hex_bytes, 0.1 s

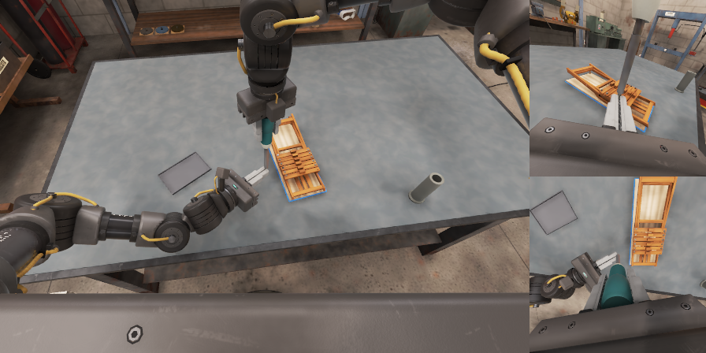R 4 432 392, 0 100 1, 86 0 51, 34. L -5 593 383, 69 18 70, 71 0 -71, 2. Base. Head 0 58. Camera 691, 0 85 53, 100 0 0

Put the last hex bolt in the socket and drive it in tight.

800800800800800800FFF8067FE80B800800800FFD800800800800800
